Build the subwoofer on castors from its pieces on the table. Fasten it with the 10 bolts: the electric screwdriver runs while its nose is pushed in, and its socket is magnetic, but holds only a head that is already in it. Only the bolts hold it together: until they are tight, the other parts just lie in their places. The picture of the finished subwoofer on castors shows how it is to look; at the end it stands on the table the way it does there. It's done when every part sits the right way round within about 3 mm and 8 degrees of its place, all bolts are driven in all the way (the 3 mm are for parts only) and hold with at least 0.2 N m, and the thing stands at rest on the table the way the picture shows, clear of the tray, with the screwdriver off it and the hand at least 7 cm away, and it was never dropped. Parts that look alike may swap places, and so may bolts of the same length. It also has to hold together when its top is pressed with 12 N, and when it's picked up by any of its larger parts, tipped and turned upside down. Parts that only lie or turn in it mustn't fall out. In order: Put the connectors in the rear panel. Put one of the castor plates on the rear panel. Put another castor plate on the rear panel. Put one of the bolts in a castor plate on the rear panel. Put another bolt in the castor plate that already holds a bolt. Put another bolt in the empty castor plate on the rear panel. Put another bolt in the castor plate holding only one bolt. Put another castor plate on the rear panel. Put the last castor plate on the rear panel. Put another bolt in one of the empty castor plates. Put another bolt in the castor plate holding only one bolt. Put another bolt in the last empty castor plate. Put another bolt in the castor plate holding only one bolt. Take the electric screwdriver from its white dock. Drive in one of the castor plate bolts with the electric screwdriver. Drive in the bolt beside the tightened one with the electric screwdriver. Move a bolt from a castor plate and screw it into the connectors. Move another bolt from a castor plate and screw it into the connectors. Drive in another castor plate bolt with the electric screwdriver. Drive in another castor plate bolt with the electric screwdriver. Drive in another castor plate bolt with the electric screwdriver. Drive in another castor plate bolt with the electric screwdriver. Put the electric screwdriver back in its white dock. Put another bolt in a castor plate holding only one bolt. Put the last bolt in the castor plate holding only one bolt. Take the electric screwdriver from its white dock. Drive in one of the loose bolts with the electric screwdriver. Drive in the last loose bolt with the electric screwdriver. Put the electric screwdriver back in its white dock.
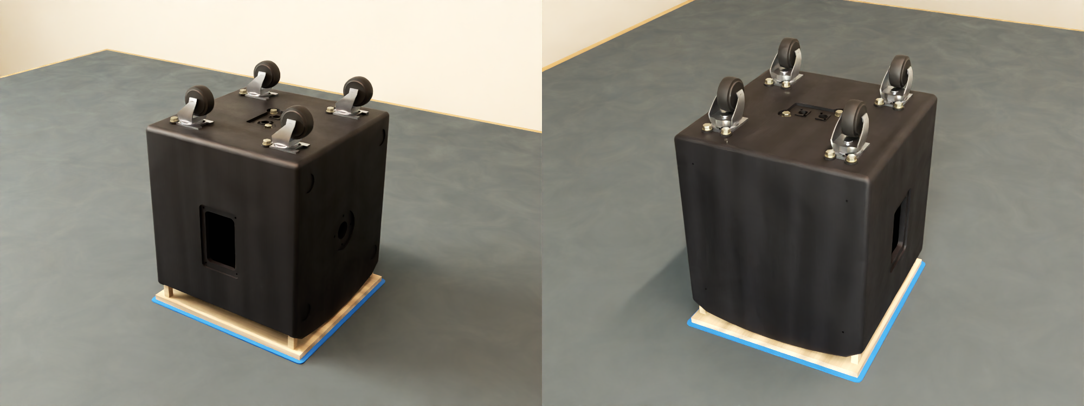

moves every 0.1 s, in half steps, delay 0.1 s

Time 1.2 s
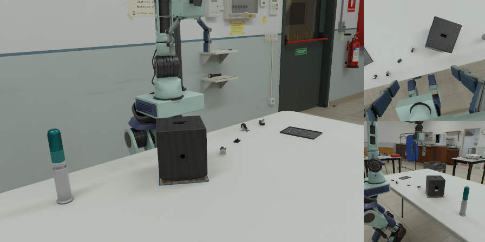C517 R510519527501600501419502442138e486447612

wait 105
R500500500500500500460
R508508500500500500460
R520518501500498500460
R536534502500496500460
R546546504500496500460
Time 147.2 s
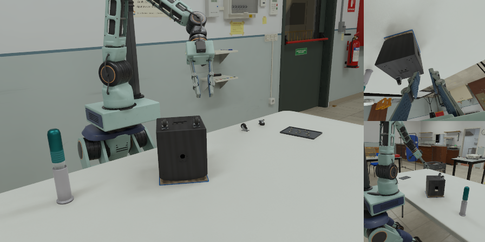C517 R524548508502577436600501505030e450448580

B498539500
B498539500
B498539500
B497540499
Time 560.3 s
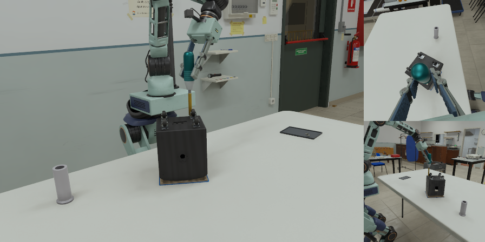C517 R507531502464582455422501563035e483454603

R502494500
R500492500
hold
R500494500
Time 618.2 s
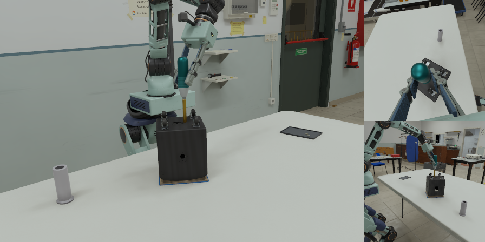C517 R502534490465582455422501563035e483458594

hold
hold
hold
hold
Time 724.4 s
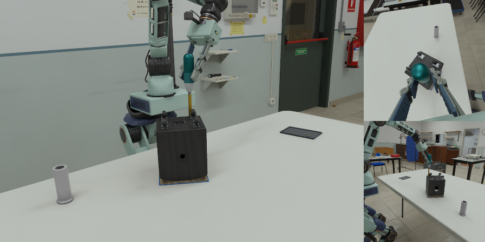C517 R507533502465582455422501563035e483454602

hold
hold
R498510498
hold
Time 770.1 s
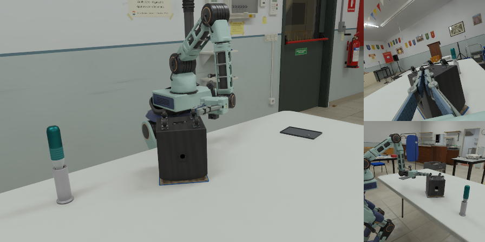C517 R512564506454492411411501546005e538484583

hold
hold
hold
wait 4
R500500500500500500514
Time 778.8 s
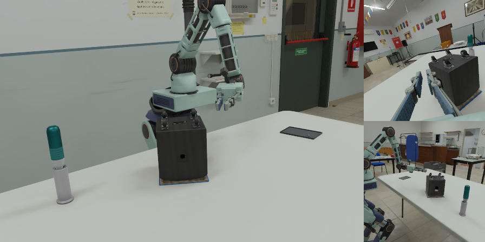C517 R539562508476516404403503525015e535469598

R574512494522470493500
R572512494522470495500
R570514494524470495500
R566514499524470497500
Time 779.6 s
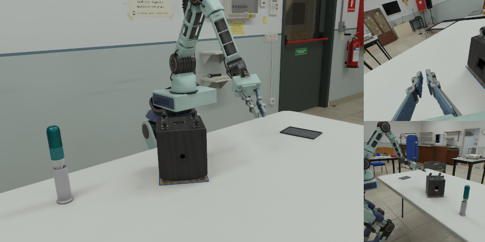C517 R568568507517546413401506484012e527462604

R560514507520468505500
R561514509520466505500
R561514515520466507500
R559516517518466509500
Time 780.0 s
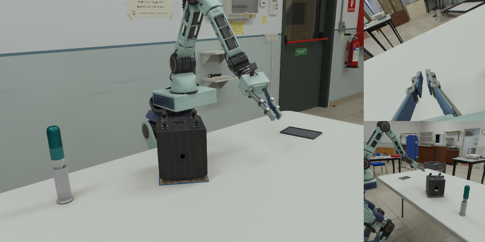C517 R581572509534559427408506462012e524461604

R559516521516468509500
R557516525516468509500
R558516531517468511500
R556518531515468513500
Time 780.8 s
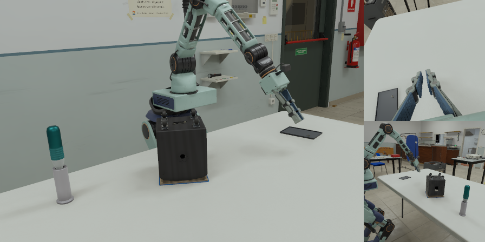C517 R607580523547581464435504424012e527465599

R553516553511472519500
R553518559511472519500e551516509
R553520565511472519500
R555522565509474520500
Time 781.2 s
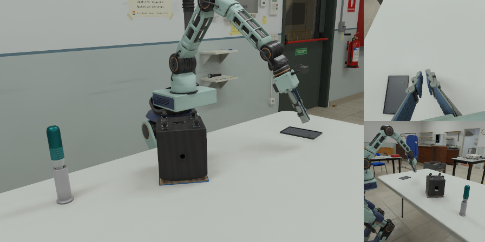C517 R619584537539590483455503411012e539469600

R556524567507476520500
R555526565505478520500
R549530560505482516500
R538536544505488510500
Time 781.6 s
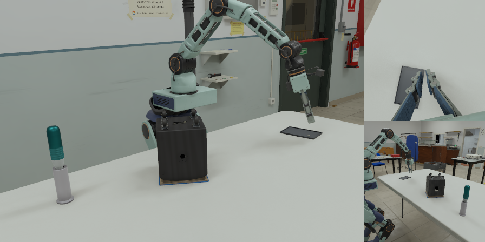C517 R631590551528596493470501405012e551475603

R528538529502494506500
R515538515
R506530506500498500500
R500514500
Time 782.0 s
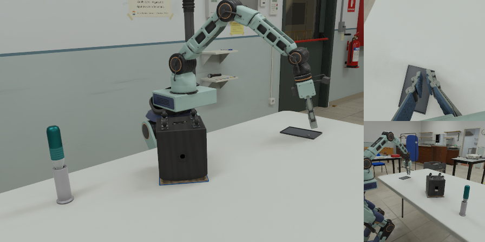C517 R635598556525597495473502404012e556480603

hold
hold
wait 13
R500502500
R498504500
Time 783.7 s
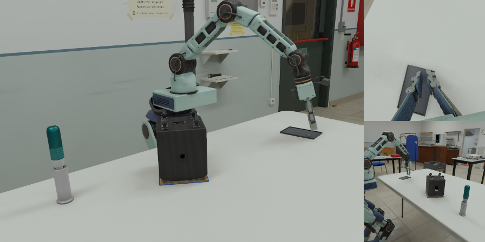C517 R635598556525597495473502404012e556480602

R496508500
R494510500500502500500
R494510502
R494508502
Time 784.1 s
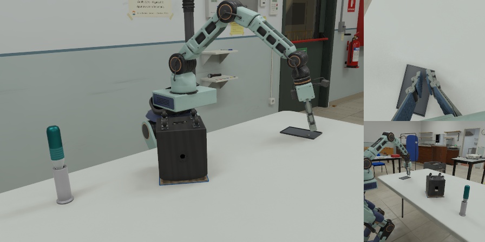C517 R634600556525597495472502404012e556481602

R496508502
R496508500
R496510500
R496510500
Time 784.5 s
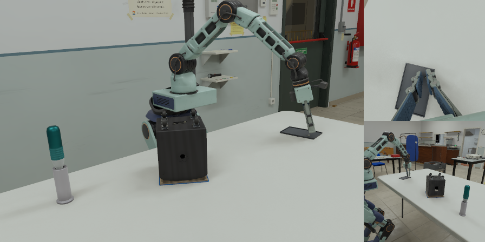C517 R633602556525597494472502404012e556481601

R496510502500502500500
R498510500
R500508500
R500506498
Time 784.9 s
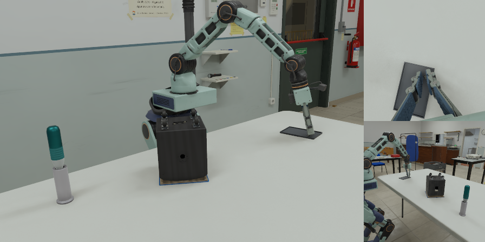C517 R632604556525597494472502404012e557481601

R500504500
R500504500
R500504500
R500504500
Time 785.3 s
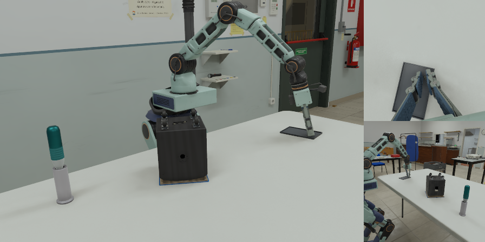C517 R632605556525597494472502404012e557482601

hold
R502502500
R500504500
R500504500
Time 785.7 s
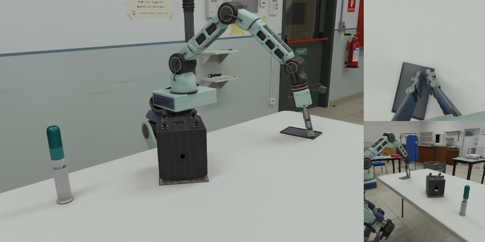C517 R632606556525597494472502404012e557482601

R500500500
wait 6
R500500500500500500488
hold
R500502500
hold
hold
hold
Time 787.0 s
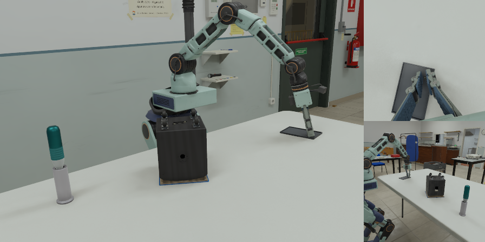C517 R632606556525597494472502404011e557483601

hold
hold
hold
hold
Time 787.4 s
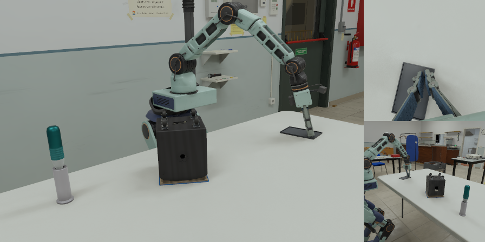C517 R632606556525597494472502404006e557483601

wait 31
R498496500
R496482498
R490464495
R471450489
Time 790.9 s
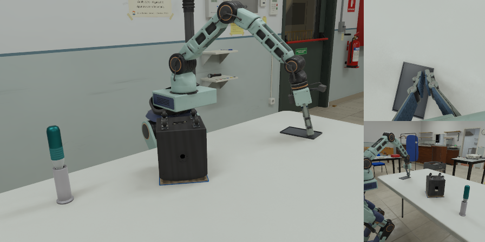C517 R631602555525597494472501404006e556480601

R451444484
R431442480
R421442476
R419442474
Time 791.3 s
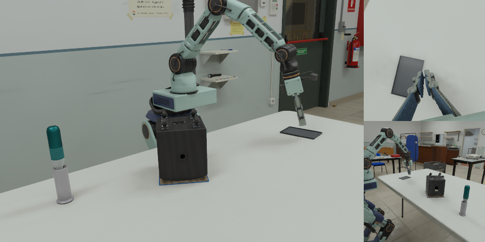C517 R620591552526596494472501404006e547473602

R419440474
R416438472
R416438470
R418440470
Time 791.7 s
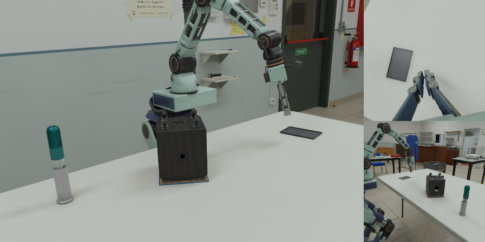C517 R602578546526596494472501404006e533463605

R418440472
R416440472498502498500
R415446474498506496500
R408448473496510492500
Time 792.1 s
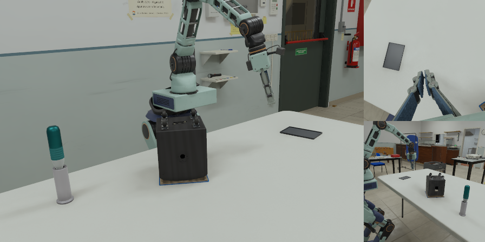C517 R581563539527596492470501405006e519456612

R408452471491514488500
R406454471489516487500
R406458471489516487500
R408466471489518485500
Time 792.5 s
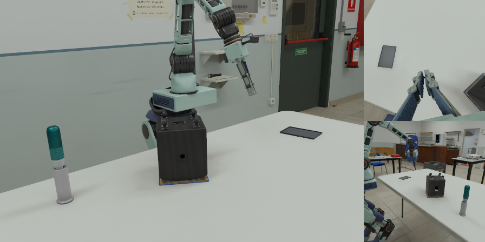C517 R563554533535592483460498408006e511452620

R410476471489518485500
R404482471489520485500
R404488471487520483500
R402492469487520483500
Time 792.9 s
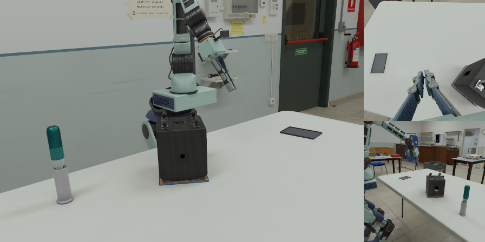C517 R543548526542586470448496415006e505449627

R398496467487520483500
R398506467487520483500
R400512469487520483500
R402510469487520485500
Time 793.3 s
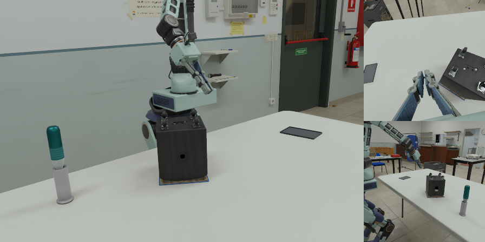C517 R518549518549574454433497425006e499450626

R402510471487518485500
R400512473489518485500
R400514471489516487500
R410514471489514489500
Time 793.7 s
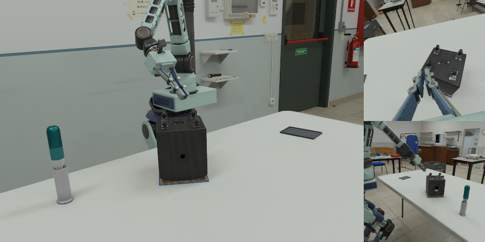C517 R499551512550565443425499434006e494452621

R420514472491512490500
R434514471494510492500
R452514470496508494500
R480518471
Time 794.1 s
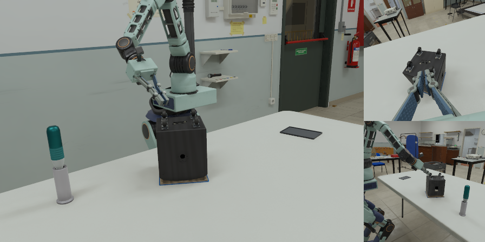C517 R483554506549558436420501440006e485456612

R499516476
R505508488
R502502498
hold
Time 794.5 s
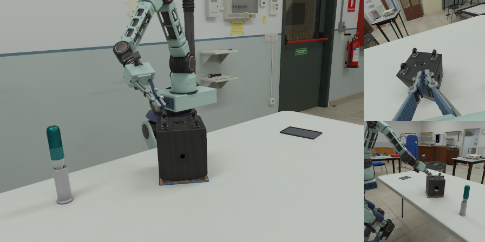C517 R482556502549558435419501441006e483459608

hold
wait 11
R500502500492500494500
R500506500481500487500
R496510502475500481500
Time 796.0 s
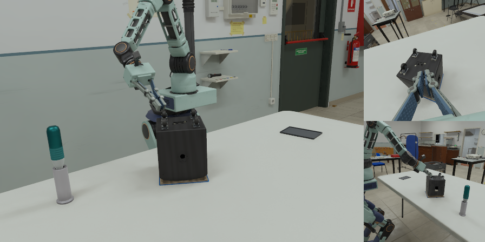C517 R482557502550554432419501441006e481460606

R498510500475498481500
R498510500475498483500
R498510500477500483500
R498510502477500483500
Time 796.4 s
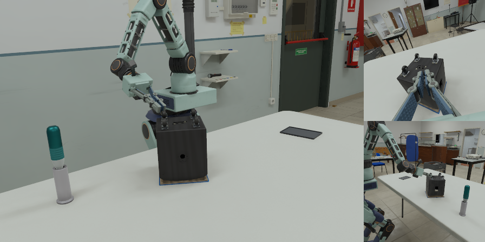C517 R482558502556536426420501440006e474465602

R498510500477500483500
R498508500477500483500
R498508502479500485500
R498508502481500487500
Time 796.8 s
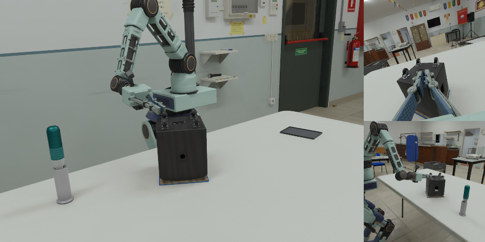C517 R482560502559515421420501440006e465474596

R500510502483500489500
R500510502
R500508500
R500506500500500500500
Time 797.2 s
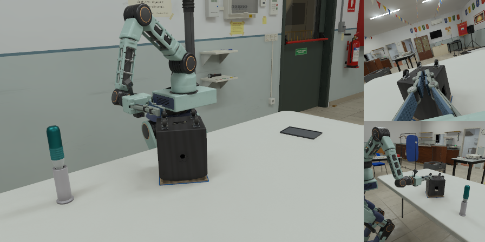C517 R481562503560502420420501440006e459481592

R500506500
R500504500
R500504500
R500504498
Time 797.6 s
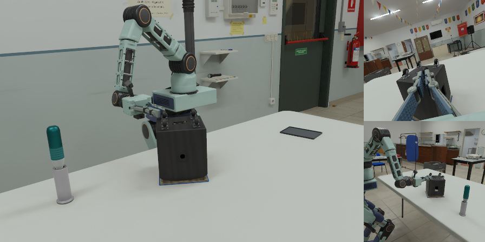C517 R481563503560502420420501440006e458482592

R500506500
R500500500
hold
hold
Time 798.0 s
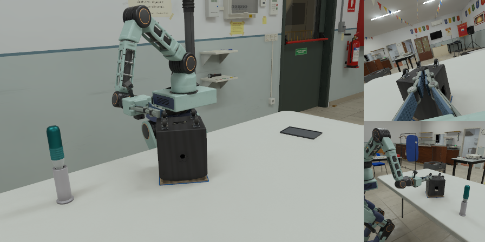C517 R481563502560501420420501440006e458482592

hold
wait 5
R502500500
R504502500
R502502498
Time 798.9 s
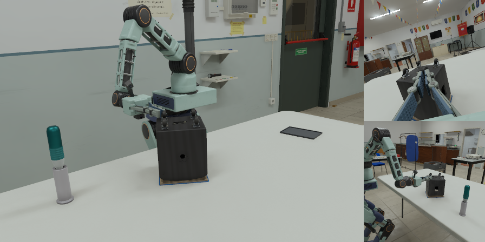C517 R482563503560502420420501440006e458482592

hold
R498500498
R496502498
hold
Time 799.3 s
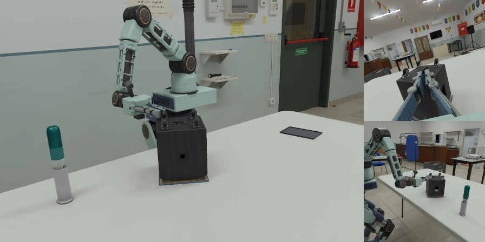C517 R481563502560502420420501440006e458482592

R496502500
R496502502
R498502502
R500502502
hold
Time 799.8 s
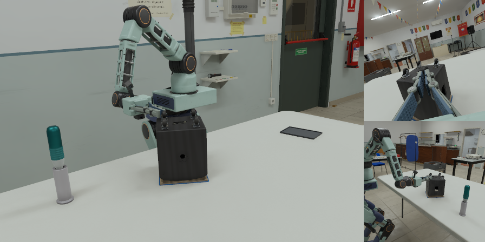C517 R481563503560501420420501440006e458483592

R502500500
R500500498
hold
R498500500
R500502500
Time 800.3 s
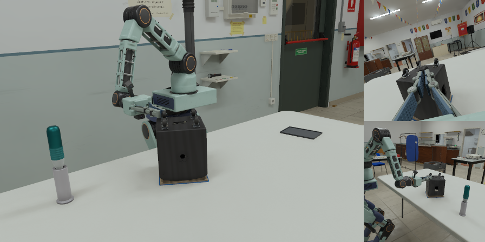C517 R481563502560502420420501440006e458482592

hold
R500502500
R500504500
hold
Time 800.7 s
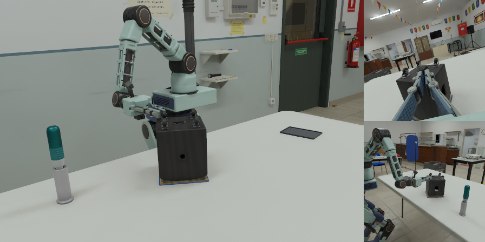C517 R481564502560502420420501440006e458483591

R500502500
R500504500
hold
hold
